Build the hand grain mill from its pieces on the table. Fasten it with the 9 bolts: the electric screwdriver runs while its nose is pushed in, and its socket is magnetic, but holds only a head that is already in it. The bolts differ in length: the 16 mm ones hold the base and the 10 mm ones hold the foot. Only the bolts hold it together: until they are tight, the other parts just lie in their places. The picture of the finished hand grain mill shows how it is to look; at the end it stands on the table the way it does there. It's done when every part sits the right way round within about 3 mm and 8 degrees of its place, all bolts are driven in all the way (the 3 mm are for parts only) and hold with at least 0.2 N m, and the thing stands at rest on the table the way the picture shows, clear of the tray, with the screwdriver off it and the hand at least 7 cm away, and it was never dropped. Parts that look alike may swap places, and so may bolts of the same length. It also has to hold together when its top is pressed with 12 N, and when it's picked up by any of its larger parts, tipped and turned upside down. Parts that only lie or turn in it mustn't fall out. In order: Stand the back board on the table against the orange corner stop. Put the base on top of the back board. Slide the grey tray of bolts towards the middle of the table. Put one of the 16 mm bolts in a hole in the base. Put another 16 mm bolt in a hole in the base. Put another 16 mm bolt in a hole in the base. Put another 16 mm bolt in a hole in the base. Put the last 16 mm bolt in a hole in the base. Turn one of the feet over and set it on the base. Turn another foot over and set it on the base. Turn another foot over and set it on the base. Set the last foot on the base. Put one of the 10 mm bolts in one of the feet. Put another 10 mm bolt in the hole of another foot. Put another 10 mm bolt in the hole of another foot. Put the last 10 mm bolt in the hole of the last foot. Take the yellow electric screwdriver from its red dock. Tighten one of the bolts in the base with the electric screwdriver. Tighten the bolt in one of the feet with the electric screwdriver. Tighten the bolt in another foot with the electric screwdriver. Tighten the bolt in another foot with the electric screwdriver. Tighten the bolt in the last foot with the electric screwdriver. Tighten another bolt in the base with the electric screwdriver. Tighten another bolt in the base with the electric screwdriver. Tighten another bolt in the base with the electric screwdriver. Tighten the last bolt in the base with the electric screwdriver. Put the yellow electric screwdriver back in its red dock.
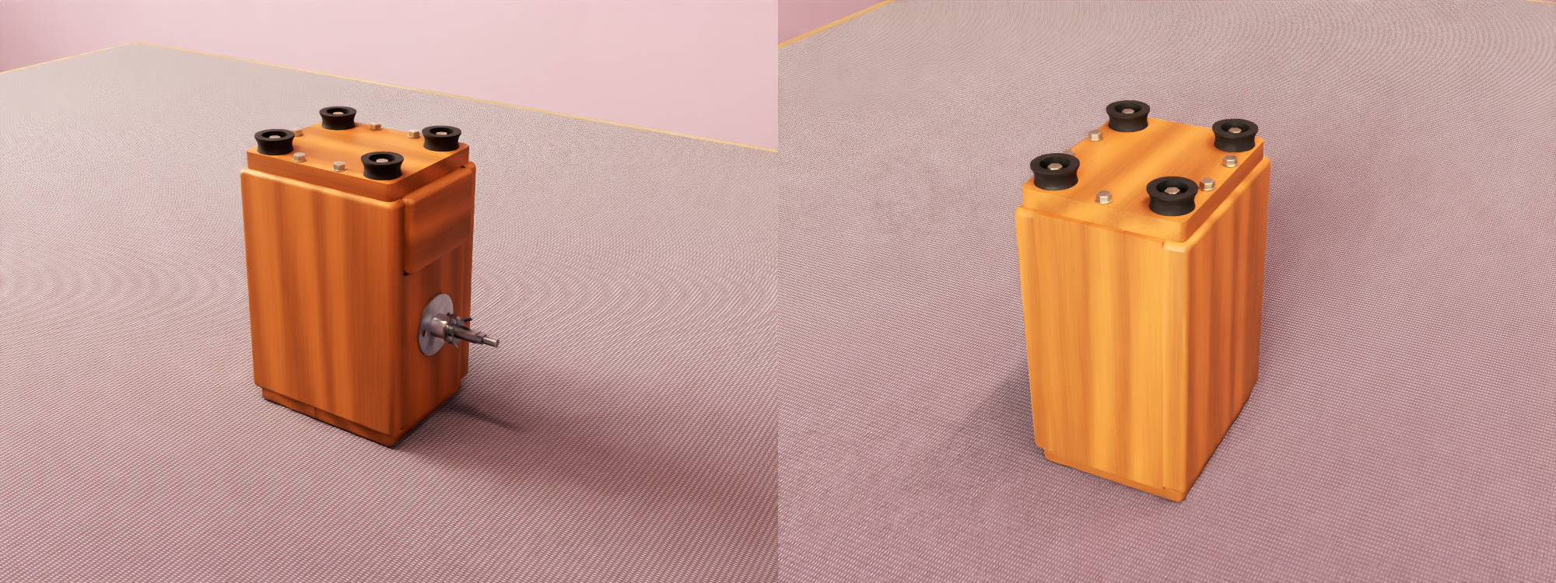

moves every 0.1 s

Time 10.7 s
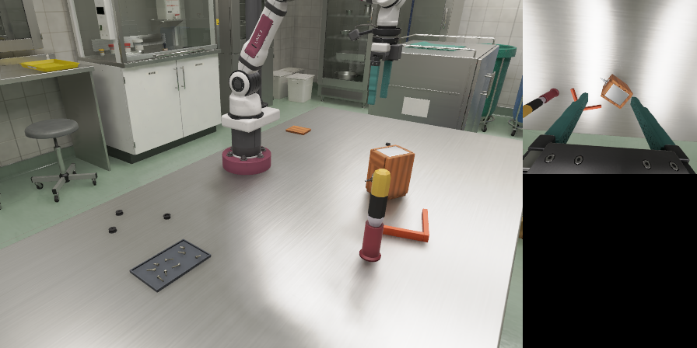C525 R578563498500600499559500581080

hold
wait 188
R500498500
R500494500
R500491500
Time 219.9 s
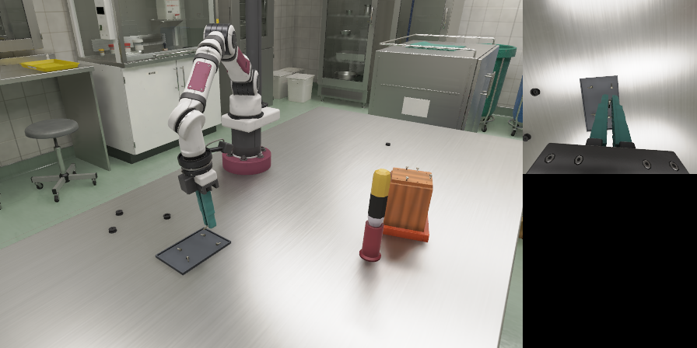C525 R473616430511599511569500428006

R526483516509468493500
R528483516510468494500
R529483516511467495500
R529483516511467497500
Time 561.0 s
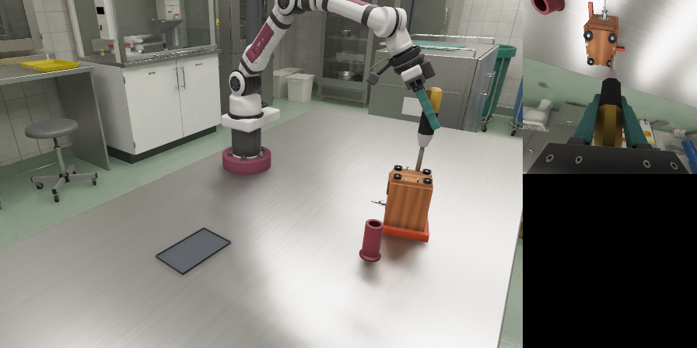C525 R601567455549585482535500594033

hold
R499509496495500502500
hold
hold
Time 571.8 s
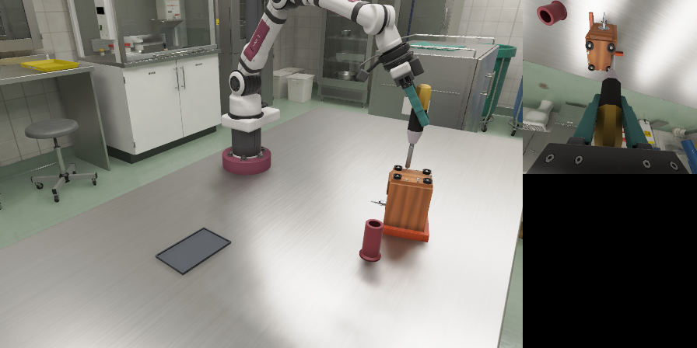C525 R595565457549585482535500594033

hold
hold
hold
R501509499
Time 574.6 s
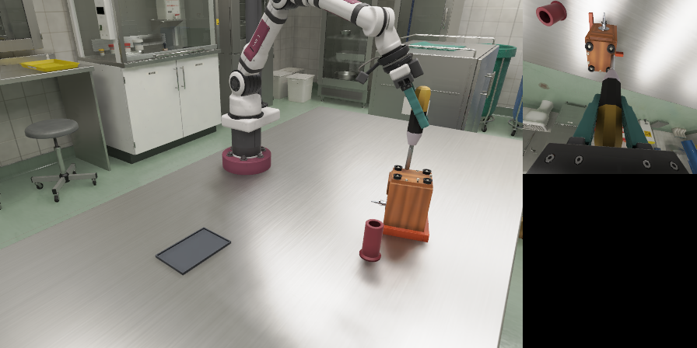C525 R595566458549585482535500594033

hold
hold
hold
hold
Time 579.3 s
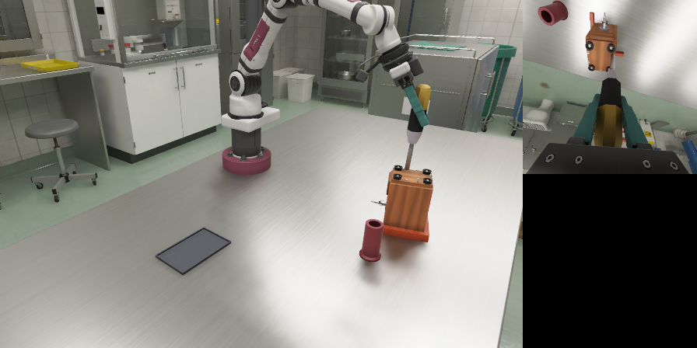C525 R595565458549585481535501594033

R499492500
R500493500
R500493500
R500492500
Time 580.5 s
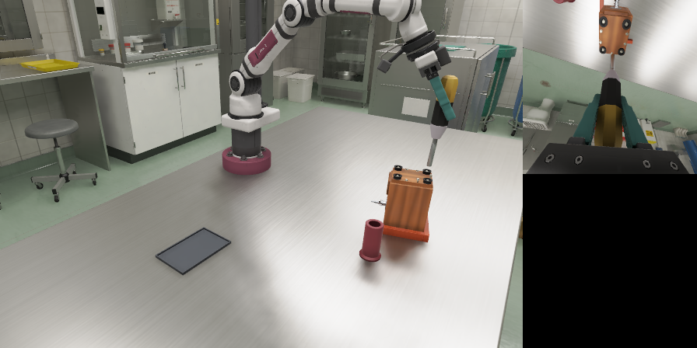C525 R604558446548585481535500594033

R506497492
hold
hold
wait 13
R500500500
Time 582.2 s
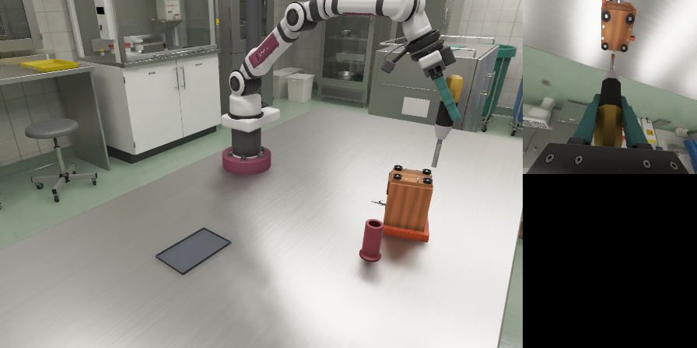C525 R605558445549585481535501594033

R499503501
R499506502
R499507502
R499507502
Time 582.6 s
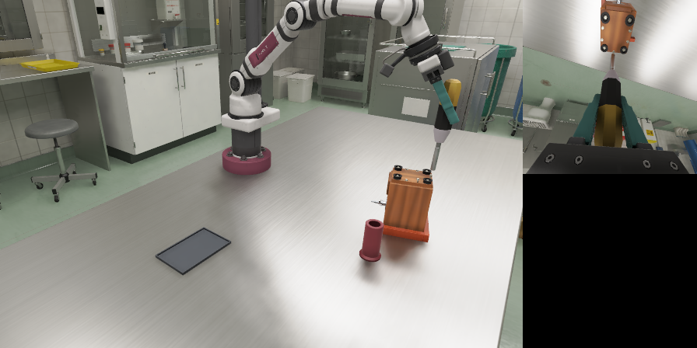C525 R604560445549585481535501594033

R499505501
R500504501
R500504500
R500503500
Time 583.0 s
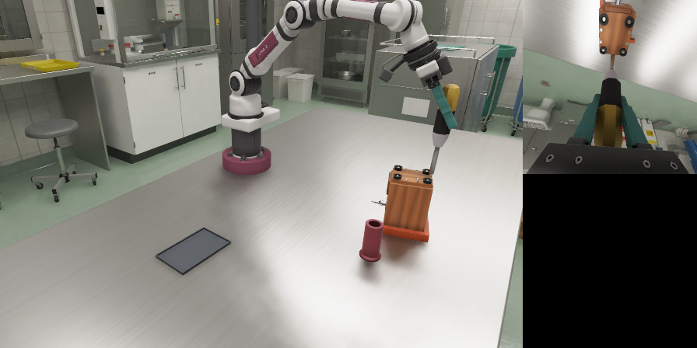C525 R604563445549585481535501594033

R499503500
R500503500
R500505500
R500506500
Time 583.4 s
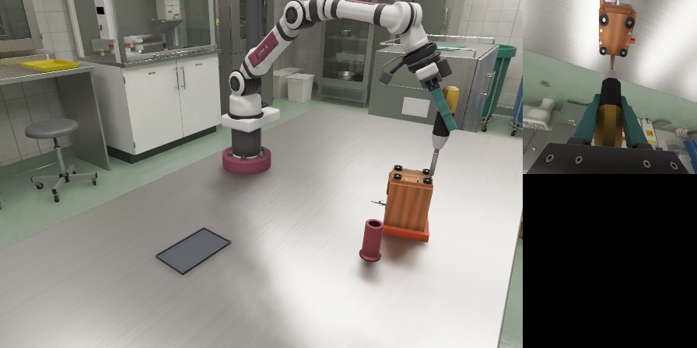C525 R604564445549585481535501594033

hold
hold
R500501500
R500499500
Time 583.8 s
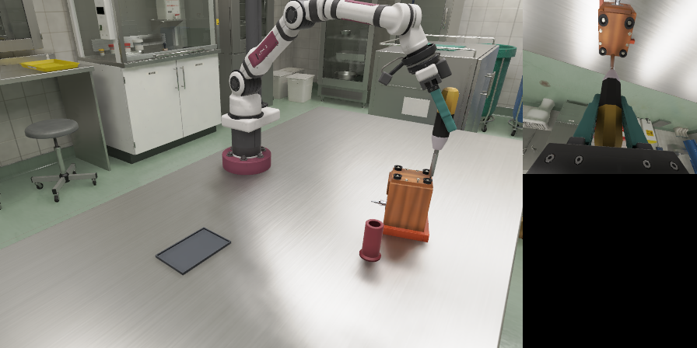C525 R604564445549585481535500594033

hold
R499500500
hold
hold
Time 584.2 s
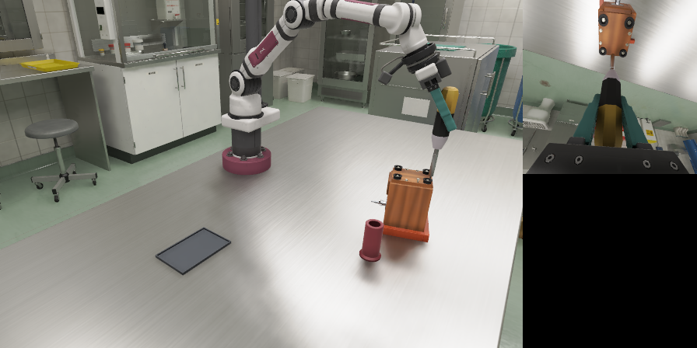C525 R604564446549585481535500594033

hold
R500500500
hold
hold
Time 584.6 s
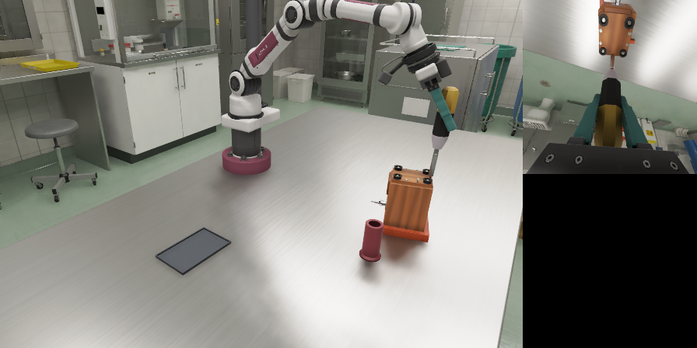C525 R604564446549585481535500594033

hold
hold
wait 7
R500501500
R500502500
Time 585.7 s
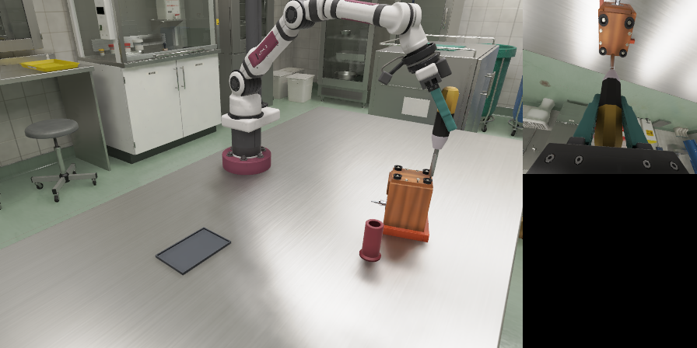C525 R604564446549585481535500594033

R500505499
R501507499
R501507499
R501508499
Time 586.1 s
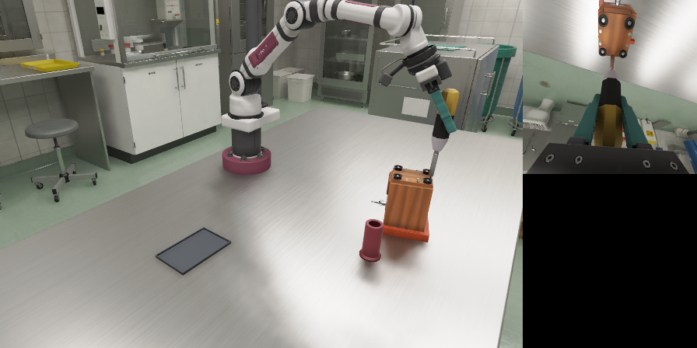C525 R605565445549585481535500594033

R501508499
hold
R501508499
hold
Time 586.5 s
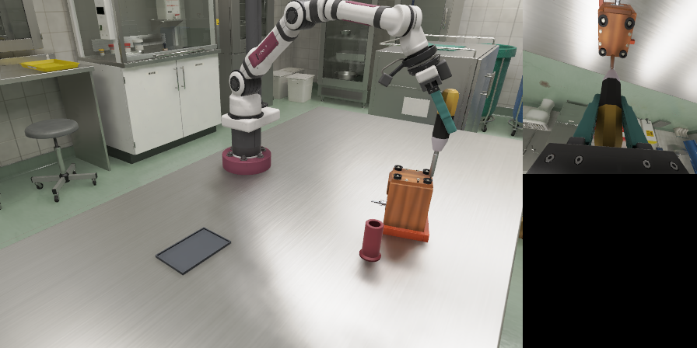C525 R605565445549585481535500594033

R501508499
hold
hold
hold
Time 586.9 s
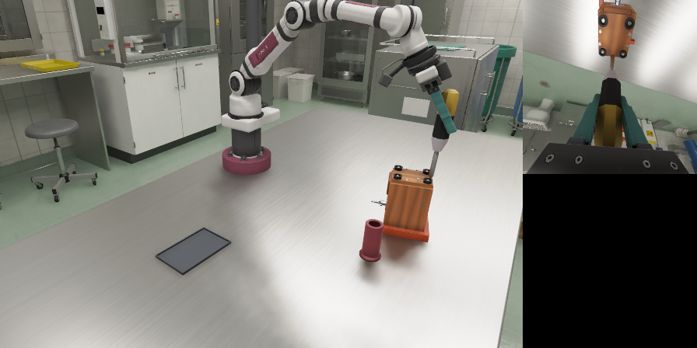C525 R605565445549585481535500594033

R501508499
hold
hold
R501508499
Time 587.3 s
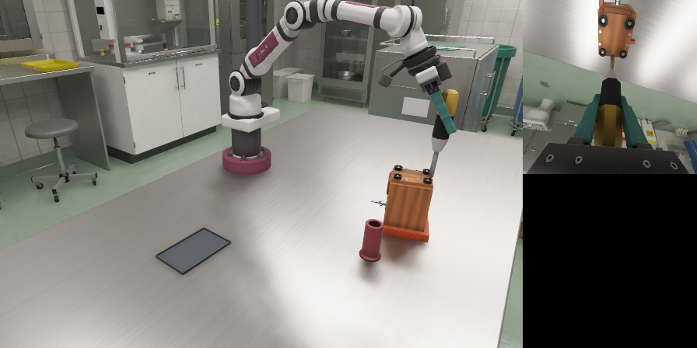C525 R605566445549585481535500594033

R500508498
R500508498498500500500
R500508498
R500509497497500501500
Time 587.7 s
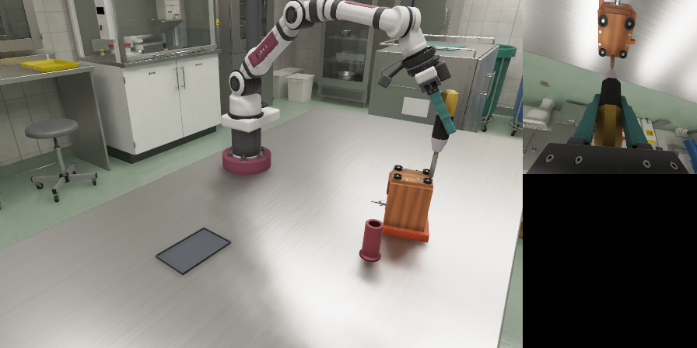C525 R604566445549585481535500594033

R499509496
R499509496496499501500
hold
R500509496496500502500
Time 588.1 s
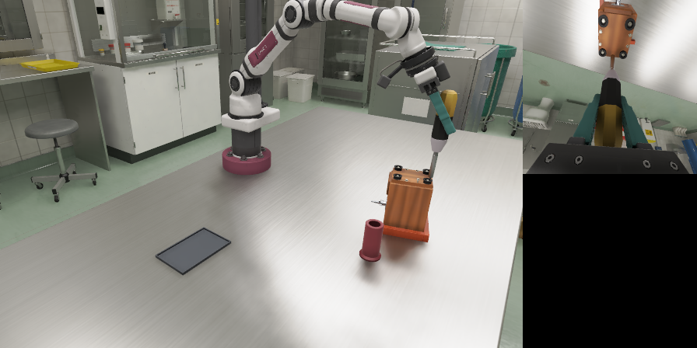C525 R604566446550585481535500594033

hold
hold
R500509496
R500510496
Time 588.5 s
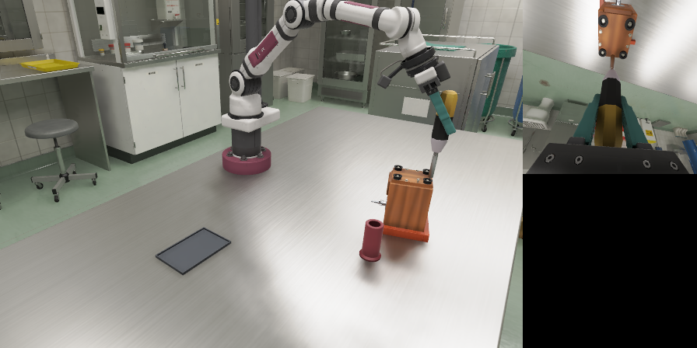C525 R604566445550585481535501594033

hold
hold
hold
hold
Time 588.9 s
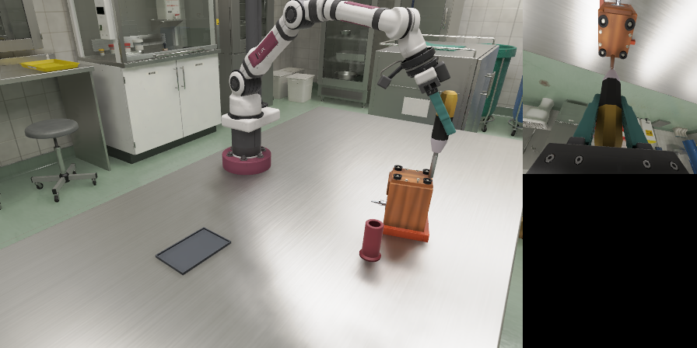C525 R604566445550585481535501594033

hold
R500509497
hold
R500509496
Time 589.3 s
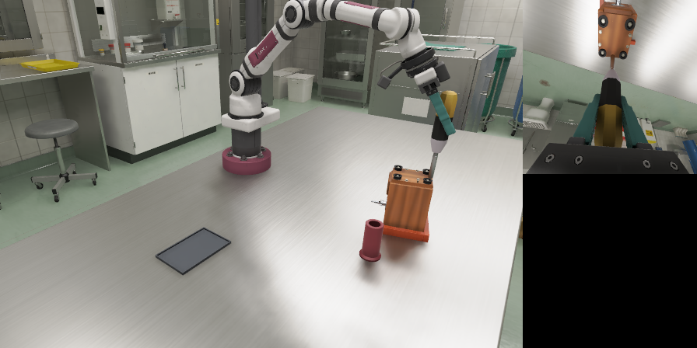C525 R604566446550585481535501594033

hold
R500509496
hold
hold
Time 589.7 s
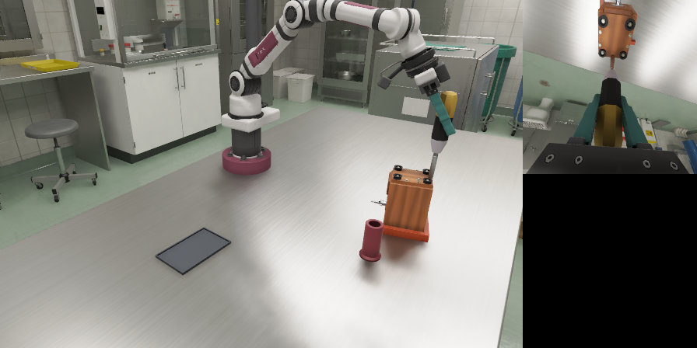C525 R604566446550585481535501594033

hold
hold
hold
hold
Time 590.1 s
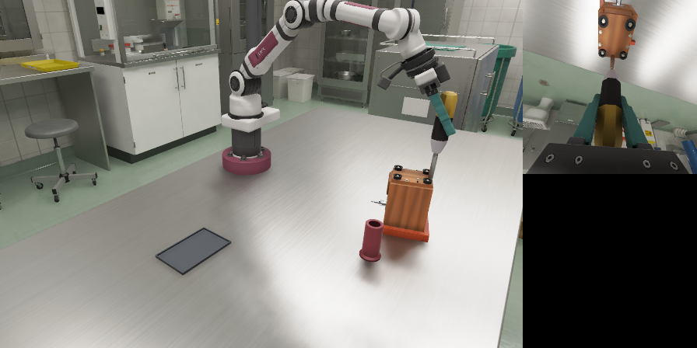C525 R604567446550585481534501594033

hold
hold
hold
hold
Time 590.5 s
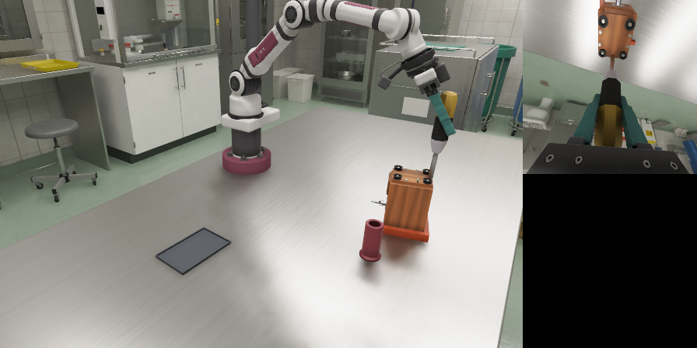C525 R604567446550585481535501594033

hold
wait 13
R500509497497500501500
R501509497498500501500
R501509497499500501500
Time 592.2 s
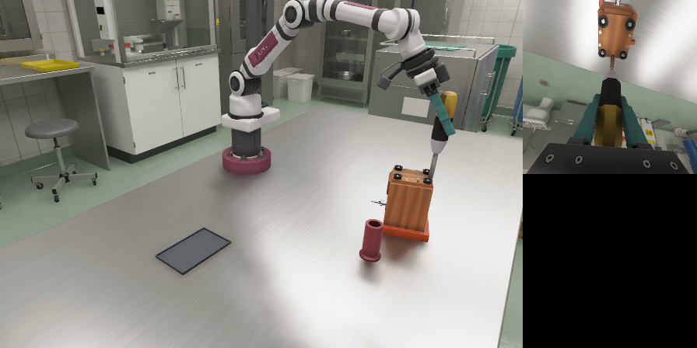C525 R604567446550585481535500594033

R502509498
R502508499499500501500
R501507499500500500500
R500505499
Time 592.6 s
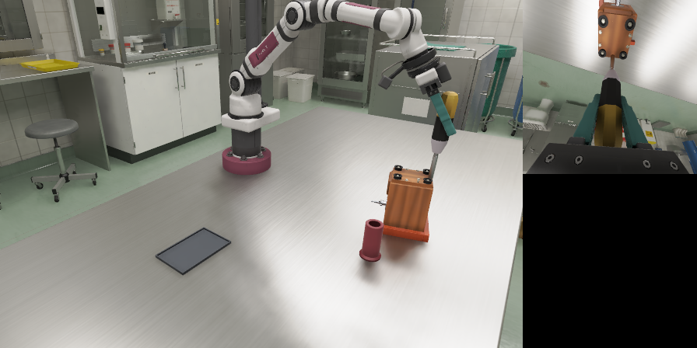C525 R605567445549585482535500594033

R500502500
R500500500
R500498500
R500498499
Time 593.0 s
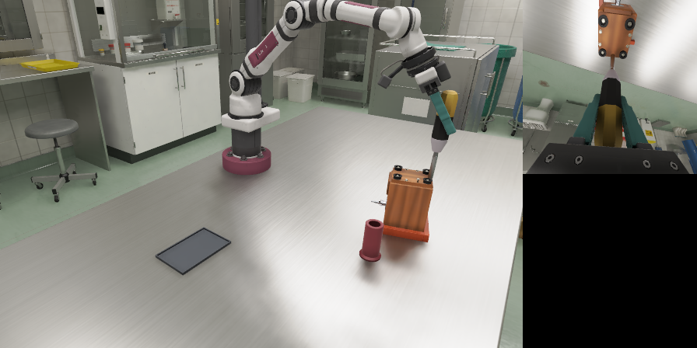C525 R604566445549585482535500594033

R500498499
R500497500
R500496500
R500493500
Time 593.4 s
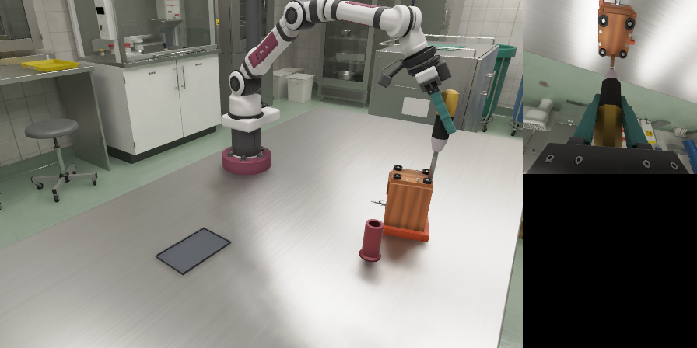C525 R604566445549585482535500594033

R500490500
R500491500
R500492500
R498491500
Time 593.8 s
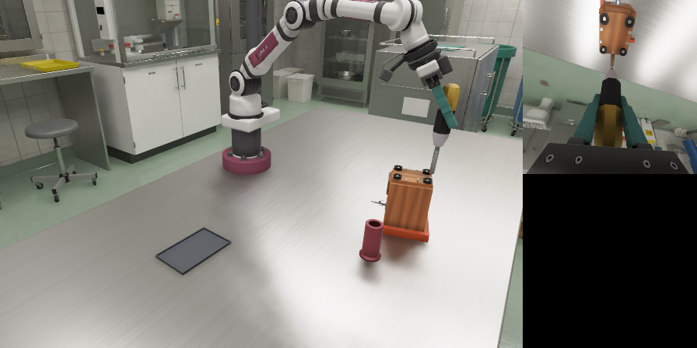C525 R604562445549585481535500594033

R495491498
R489492494
R484493491
R481494489
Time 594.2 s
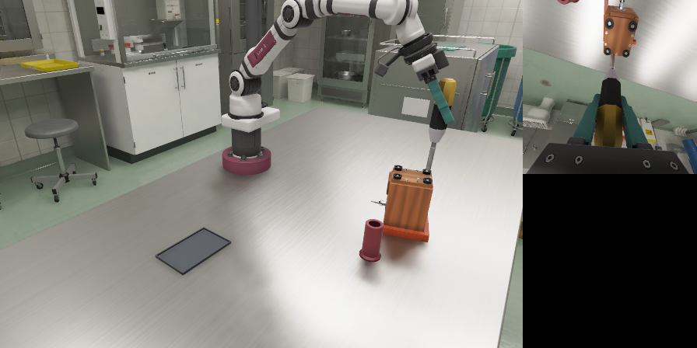C525 R600559443549585481535500594033

R483495490
R488497494
R494498497
hold
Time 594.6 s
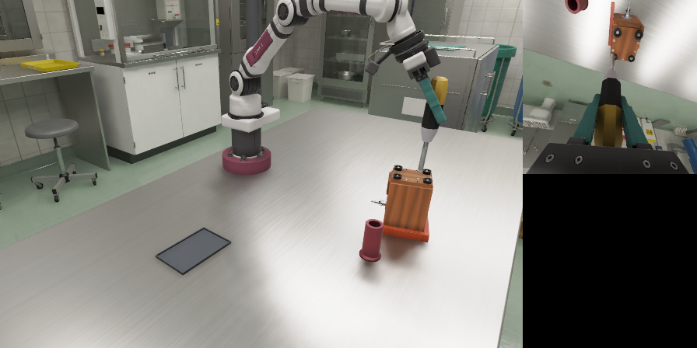C525 R595558440549585482535500594033

R499499500
hold
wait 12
R500502500
R500506500
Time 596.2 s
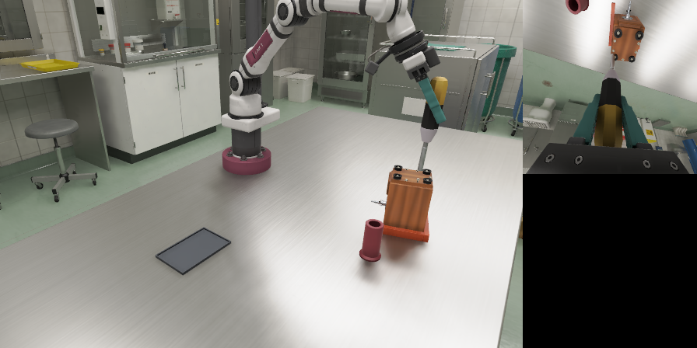C525 R595558440549585481535500594033

R500507501
R500507501
R500506501
R500505500
